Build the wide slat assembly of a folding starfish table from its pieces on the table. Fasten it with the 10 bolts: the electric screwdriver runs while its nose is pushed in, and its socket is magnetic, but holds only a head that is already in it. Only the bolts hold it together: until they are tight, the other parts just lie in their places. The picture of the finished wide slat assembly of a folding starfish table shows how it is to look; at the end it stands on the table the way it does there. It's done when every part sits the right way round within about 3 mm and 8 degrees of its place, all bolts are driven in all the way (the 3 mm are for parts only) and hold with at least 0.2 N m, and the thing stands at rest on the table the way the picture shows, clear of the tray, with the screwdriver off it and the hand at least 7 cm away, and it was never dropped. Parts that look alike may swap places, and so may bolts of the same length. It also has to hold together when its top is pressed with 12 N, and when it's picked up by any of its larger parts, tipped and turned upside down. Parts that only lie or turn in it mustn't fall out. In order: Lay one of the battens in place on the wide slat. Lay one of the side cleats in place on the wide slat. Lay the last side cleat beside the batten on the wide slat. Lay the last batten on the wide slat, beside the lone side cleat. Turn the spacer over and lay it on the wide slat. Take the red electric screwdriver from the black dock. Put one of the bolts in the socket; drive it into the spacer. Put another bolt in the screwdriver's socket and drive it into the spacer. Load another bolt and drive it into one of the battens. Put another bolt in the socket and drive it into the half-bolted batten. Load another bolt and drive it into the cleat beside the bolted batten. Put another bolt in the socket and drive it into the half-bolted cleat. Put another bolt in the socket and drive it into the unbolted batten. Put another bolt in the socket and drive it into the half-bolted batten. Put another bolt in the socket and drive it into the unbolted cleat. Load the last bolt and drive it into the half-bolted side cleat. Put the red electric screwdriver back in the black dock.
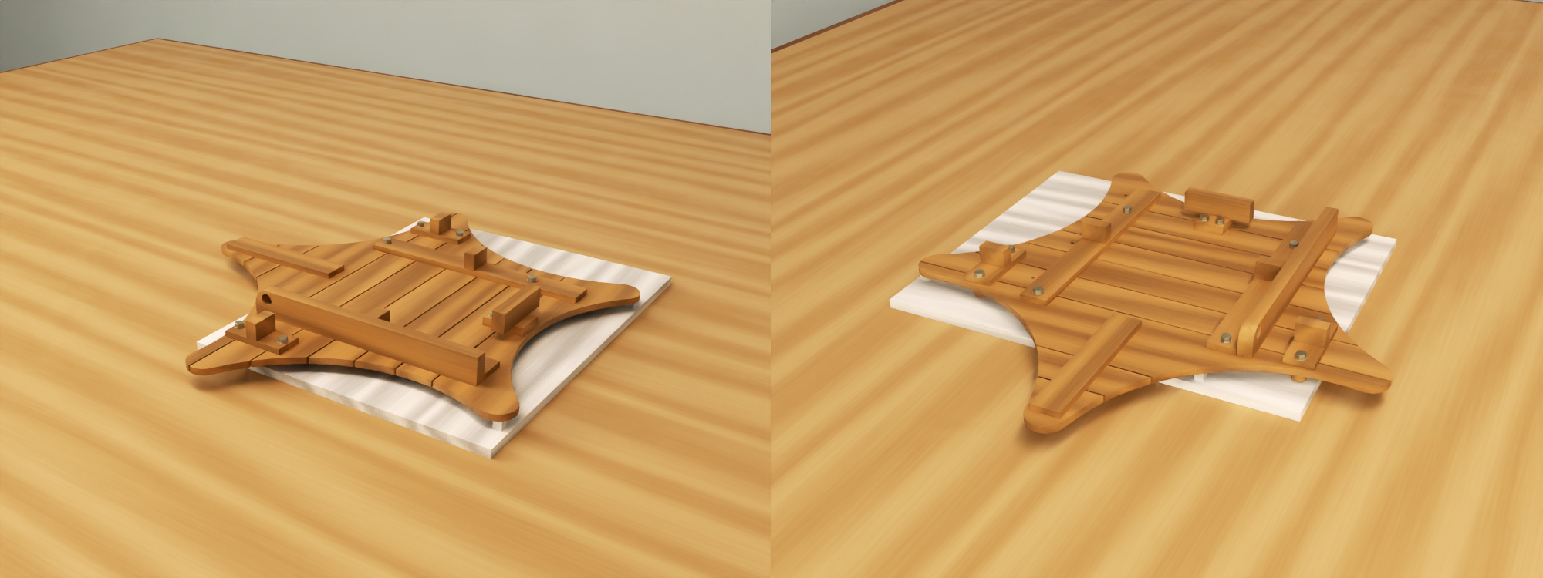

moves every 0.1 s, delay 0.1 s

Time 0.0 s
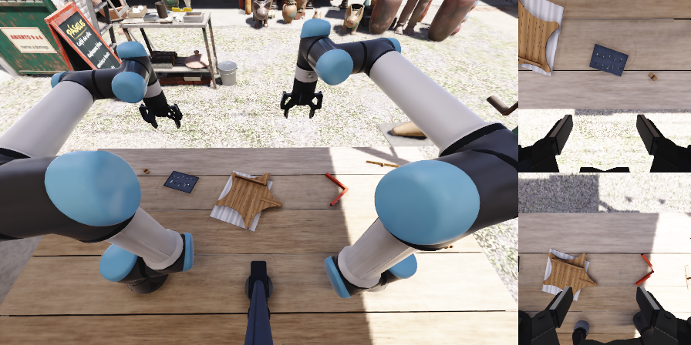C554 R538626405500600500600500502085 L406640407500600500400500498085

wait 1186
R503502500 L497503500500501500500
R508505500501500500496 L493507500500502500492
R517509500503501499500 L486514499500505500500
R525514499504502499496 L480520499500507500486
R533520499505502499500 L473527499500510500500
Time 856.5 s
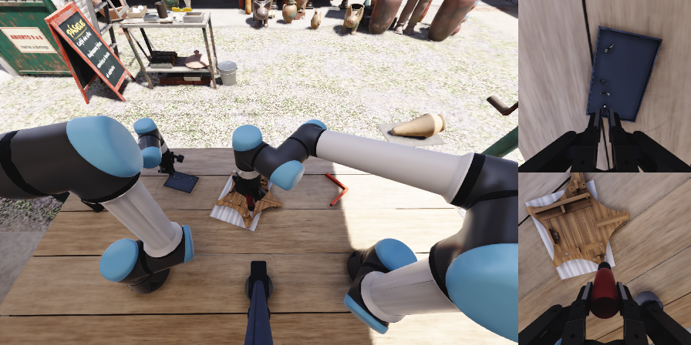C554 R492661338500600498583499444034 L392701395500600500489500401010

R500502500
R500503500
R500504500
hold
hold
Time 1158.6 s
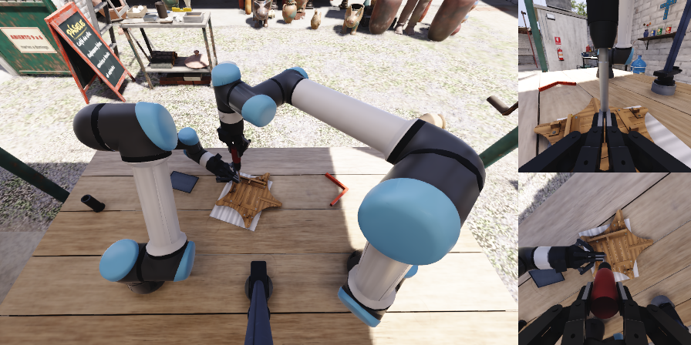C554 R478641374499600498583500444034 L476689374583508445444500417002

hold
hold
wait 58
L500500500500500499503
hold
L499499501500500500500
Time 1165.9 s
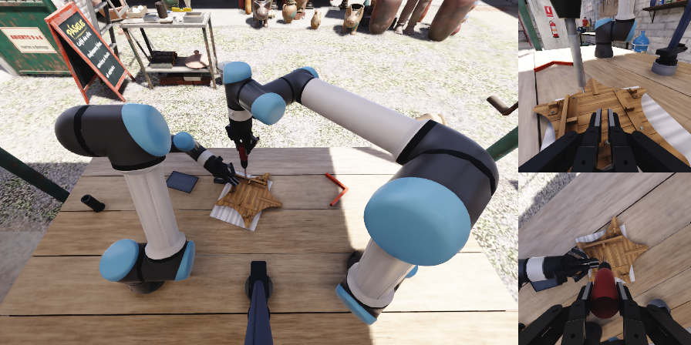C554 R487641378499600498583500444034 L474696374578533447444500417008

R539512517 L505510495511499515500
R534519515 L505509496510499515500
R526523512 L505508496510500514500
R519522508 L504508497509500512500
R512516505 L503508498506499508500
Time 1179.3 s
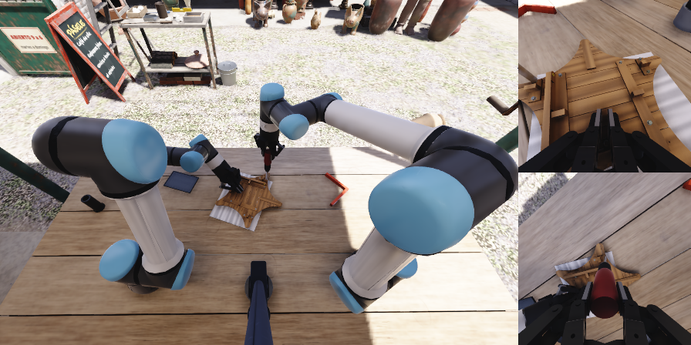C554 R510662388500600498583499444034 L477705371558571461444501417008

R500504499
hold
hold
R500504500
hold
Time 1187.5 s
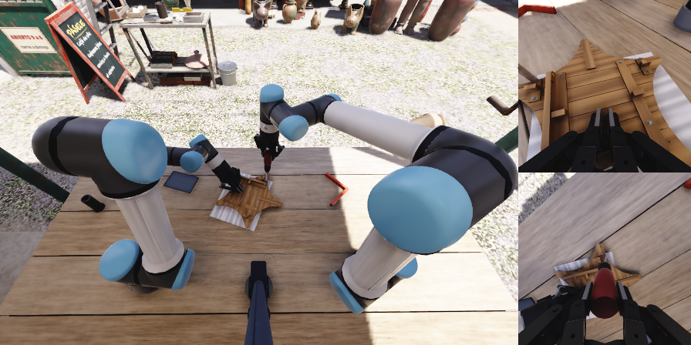C554 R510664388500600498583499444034 L477705371558571461444501417008

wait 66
R500502500
R500498500
R501494500
R500491499
R500484500 L499499501
R498481499500498500500 L498494502
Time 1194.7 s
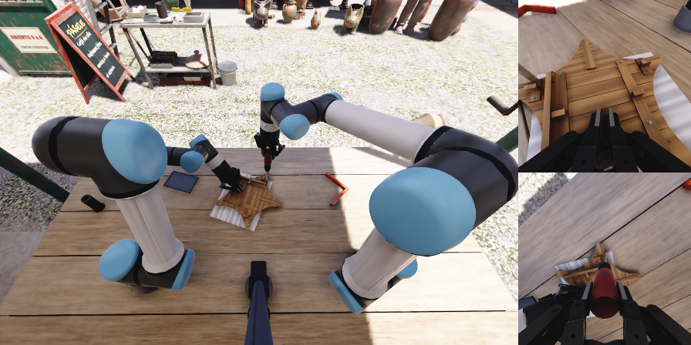C554 R510661388499600498583500444034 L477705371558571461444501417008

R496481497500496500500 L497488504499501500500
R493481494500493500500 L497480507498504499506
R490481492500489500500 L499472510497507499500
R487481490500487500500 L502465513495509498513
R484481488500484500500 L506460515493512497500
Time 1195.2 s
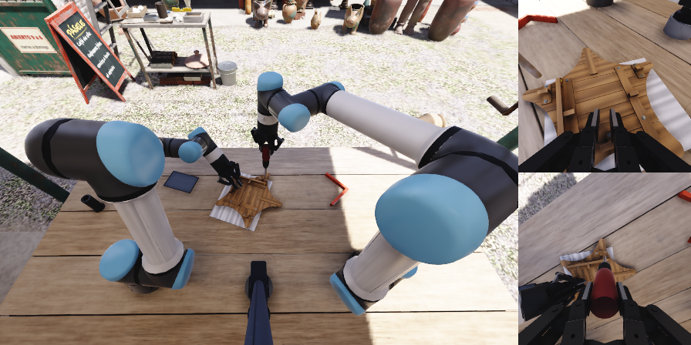C554 R507651386499600499589500454034 L476696374557570456440499420014

R483481487500483500500 L509457516492514496509
R483482487499483500500 L510454516492515495500
R483482487499483500500 L510453516491515495509
R483482487500483500500 L511454516490515494500
R485483488500484500500 L511454516490515493508
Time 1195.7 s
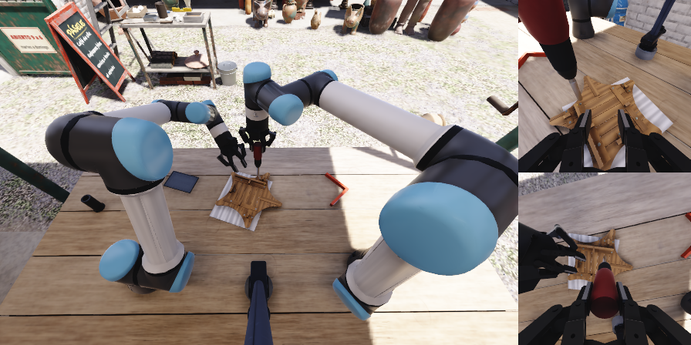C554 R498642379500600498599499484034 L480672382548560436422495437039

R488486490500487500500 L510455516490515493500
R491489493500490500500 L510459513489515493506
R493492495500494500500 L510467507489514493500
R496496498499497500500 L509476500489512494503
L507485496490510495500
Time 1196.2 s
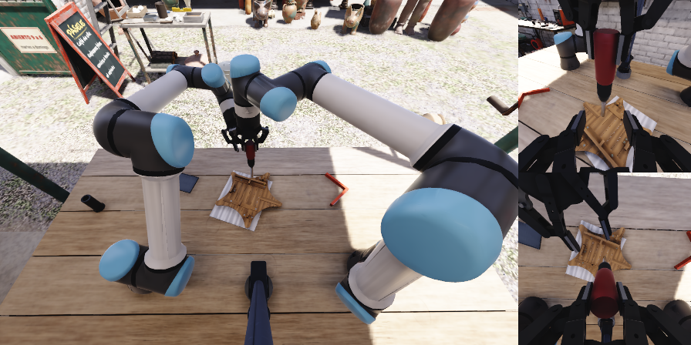C554 R492635374501600499600499506034 L486650389534543417408498461054

R500499500 L505493494492508495500
L503499493495505496500
L501501495497503498500
hold
L501500500499500500500
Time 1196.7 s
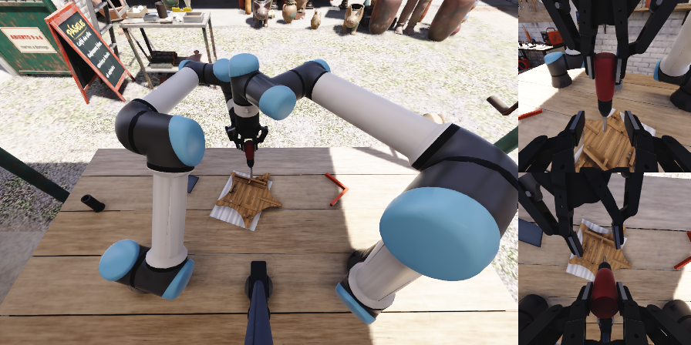C554 R491635373501600498600499507034 L488646387526532409404501473057

hold
hold
hold
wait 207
L500501498
L501502495
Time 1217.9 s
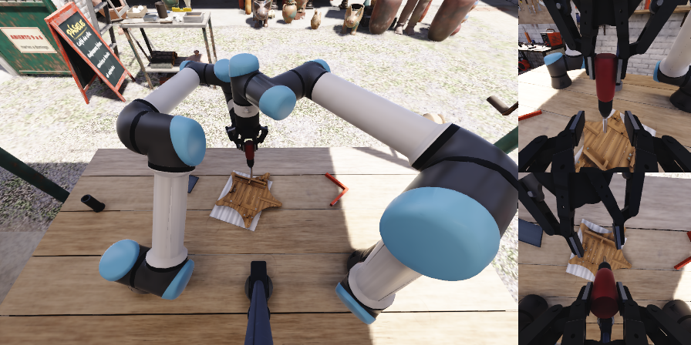C554 R491635373501600498600499507034 L488646387526531409404500472057

L502504491499500499500
L504506486
L505508481
L506508479500500499500
L505507480
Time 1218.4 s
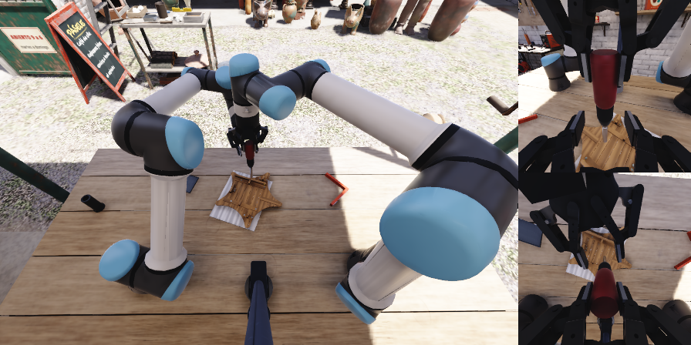C554 R491635373501600498600499507034 L490649379527530408404501473057

L505506481500500500500
L504505484
L503504489
L502501494
hold
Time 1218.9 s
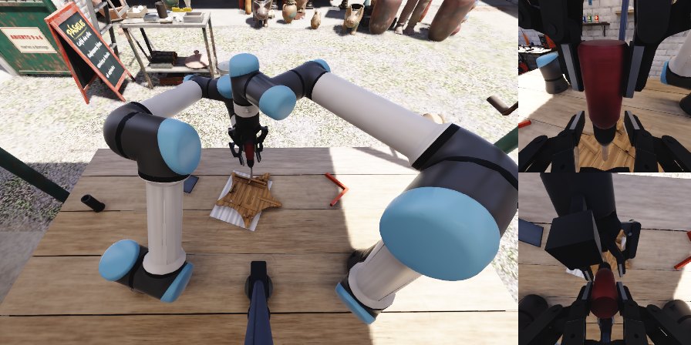C554 R491635373501600498600499507034 L492652371527529408404502473057

L500500500500500500460
L500500500500500500460
L500500500500500500460
L500500500500500500469
hold
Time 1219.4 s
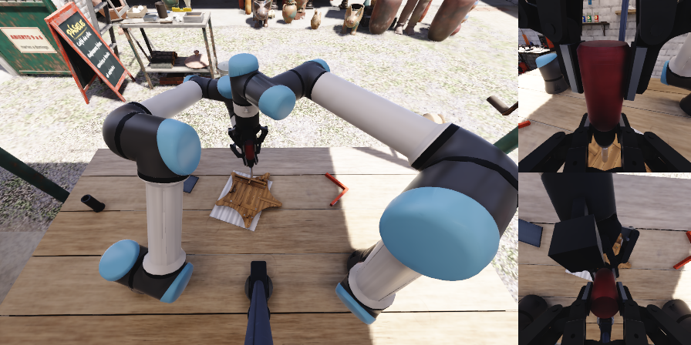C554 R491635373502600498600498507034 L492652371526529408404501473029

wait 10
R500500500500500501522
hold
hold
hold
hold
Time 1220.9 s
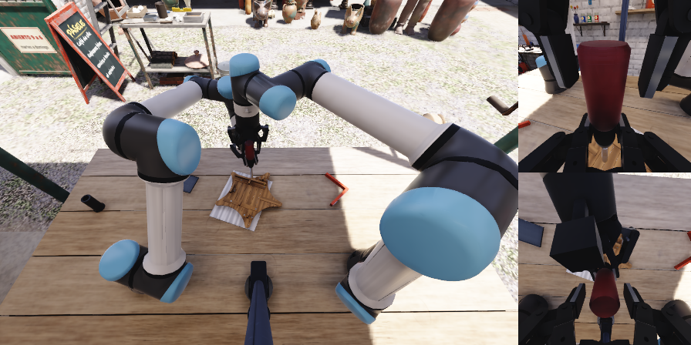C554 R491634373501600498600499507056 L492652371527529408404502473029

R500498500
R500494500
R500486500
R500477500
R500468500
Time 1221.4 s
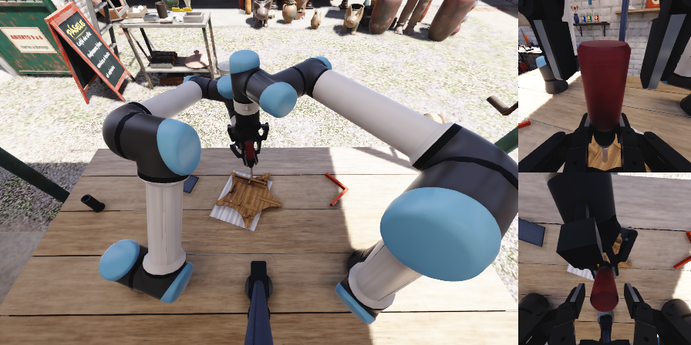C554 R491631373501600498600500507056 L492652371527529408404502473029

R500462500
R500466500 L497500500
R500477500 L491500499
R500488500 L482499498500501500500
L472499497
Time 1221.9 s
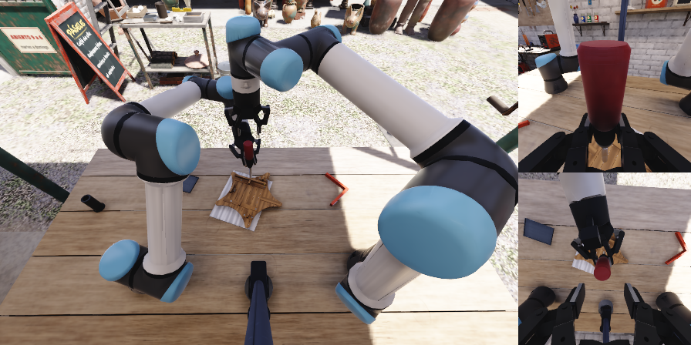C554 R491614373500600498600500507056 L490652370527529408404502473029

R500499500 L460499496501502500500
L452499495501502501500
L448499494500503501500
L446499494
L446499494501503501500
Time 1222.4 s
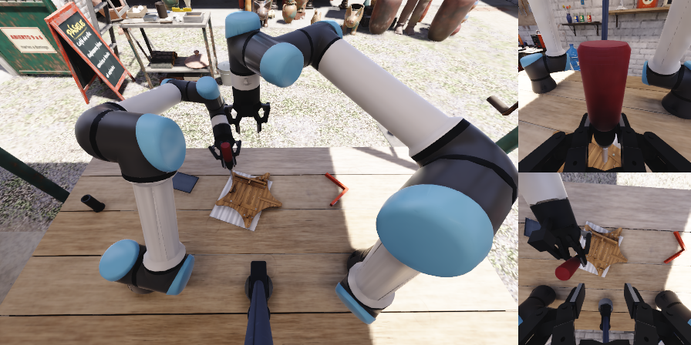C554 R491613373501600498600500507056 L468652368524529408403502475029

L446499494501504501500
L446499494
L445499494500503500500
L446499493500504500500
L446500494500504501500
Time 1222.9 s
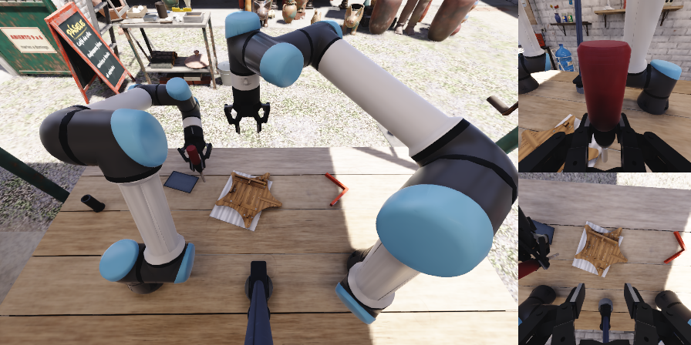C554 R491613373501600498600500507056 L436652363521530407402502479029

L445499494501504501500
L446499494
L446499494500503501500
L446500494500504501500
L445499494500504501500
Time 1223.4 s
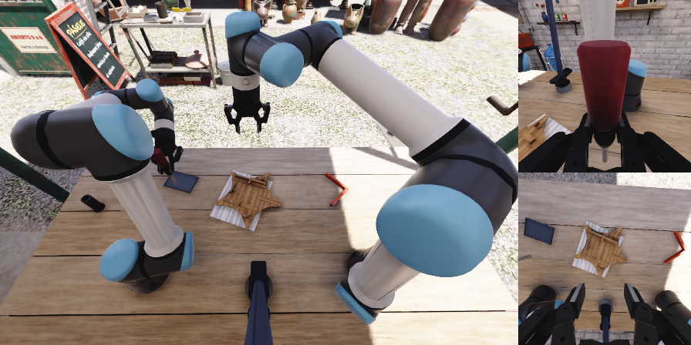C554 R491613373501600498600500507056 L409652360517530406402502482029

L445499494500503501500
L445499494500503500500
L446499494500504500500
L446499494500504501500
L446500494500504501500
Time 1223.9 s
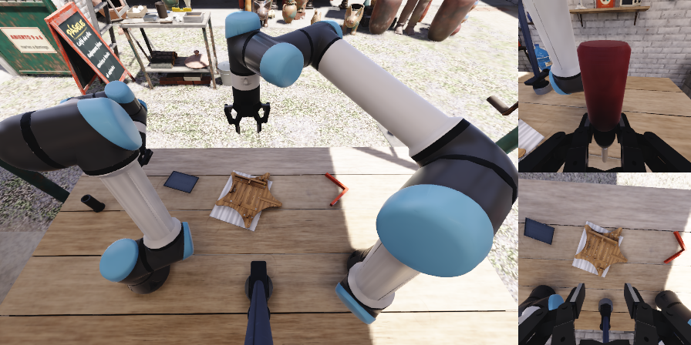C554 R491613373501600498600500507056 L377652356513531406401502487029

L445500494
L445499495500503501500
L445499495500504501500
L445499494
L445500494500503500500
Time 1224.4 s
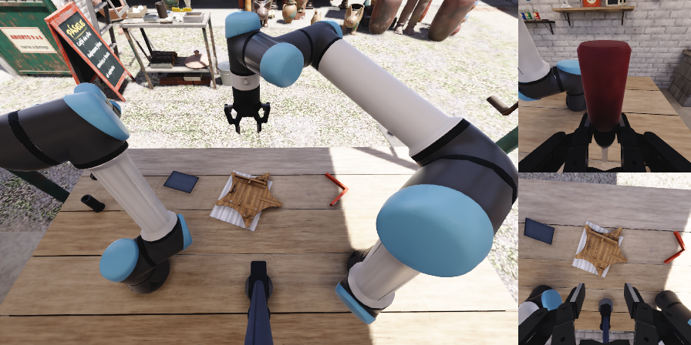C554 R491613373501600498600500507056 L350652353509531405400501491029

L445500494500504500500
L449501495
L453504495499503501500
L462510496499503501500
L474517497500503501500
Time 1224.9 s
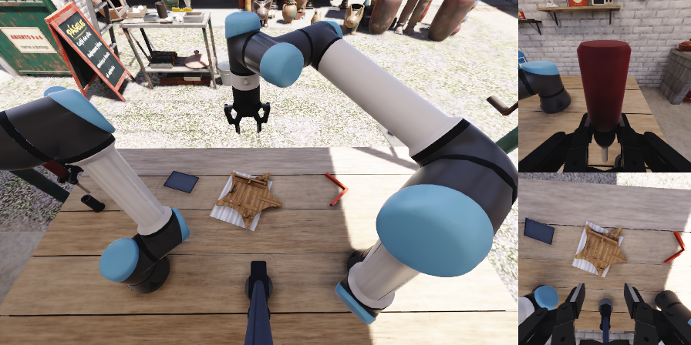C554 R491613373501600498600500507056 L322652349505531405400501495029

L484524499
L493530500500502500500
L499532501
L500532501
L500532500
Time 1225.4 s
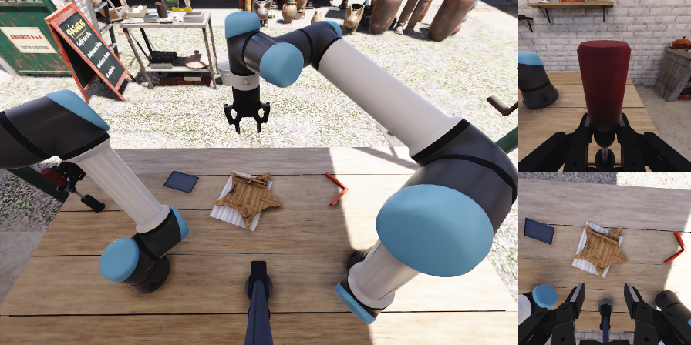C554 R491613373501600498600500507056 L314668348502530405400501498029

L500530500
L500524501
L500519501
L500513500
L500509500
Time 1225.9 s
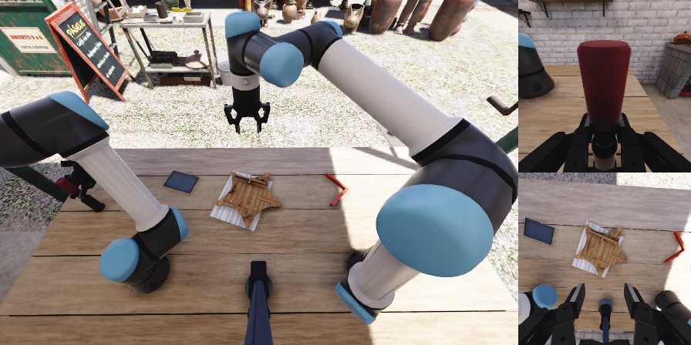C554 R491613373501600498600499507056 L314681348502531405400501498029

L500505500
L500503500
hold
hold
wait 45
L500501500500500501527
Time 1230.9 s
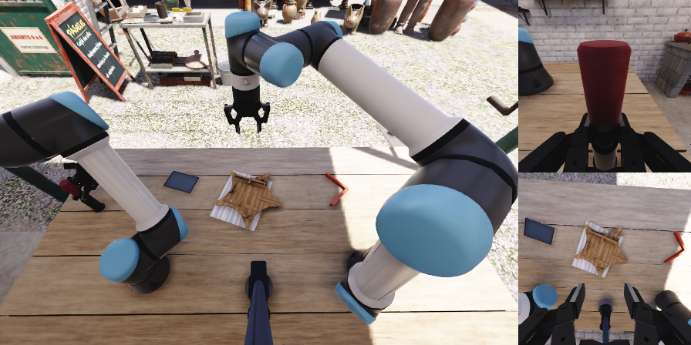C554 R491613373501600498600499507056 L314684348502531405400501498029

hold
L500501500500500500500
L500500500
L500499501
L500498505
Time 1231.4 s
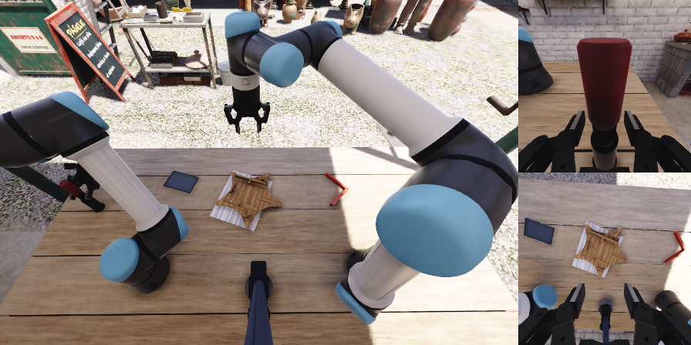C554 R491613373501600498600499507056 L314684348502531405400500498056

L500496511
L500494518
L500492524
L500491528
L500491529
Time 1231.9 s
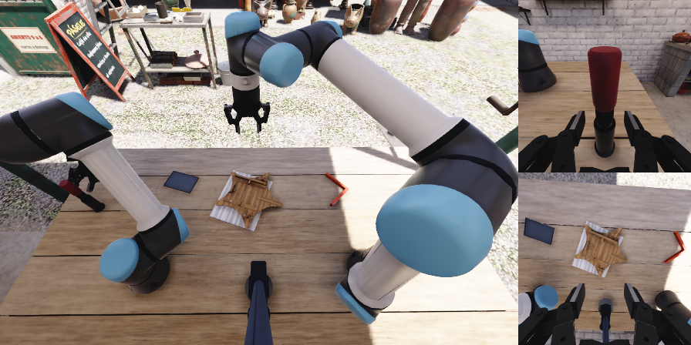C554 R491613373501600498600499507056 L314681357501531405400500499056

L499492526
L500493521
L500495515
L500497509
hold
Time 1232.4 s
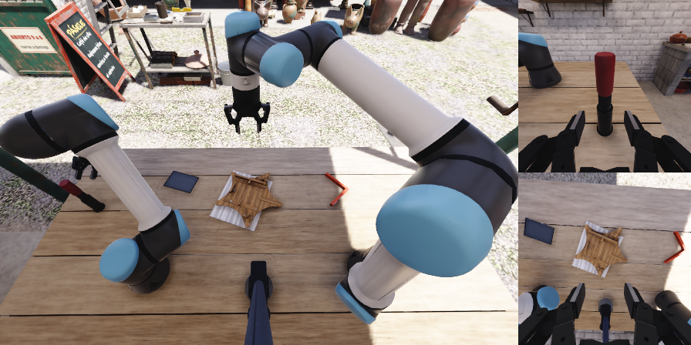C554 R491613373501600498600499507056 L314677369502531405400500499056

hold
hold
hold
hold
hold
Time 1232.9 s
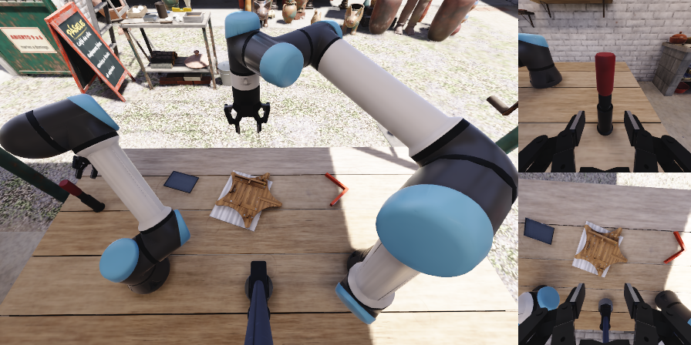C554 R491613373501600498600499507056 L314677370502531405400500498056

hold
hold
hold
hold
hold
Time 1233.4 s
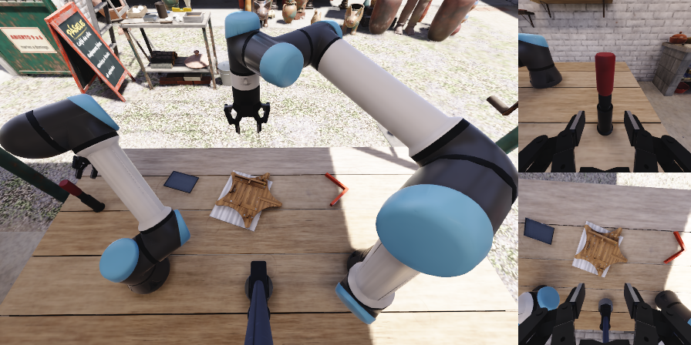C554 R491613373501600498600499507056 L314677370502531405400500498056

done
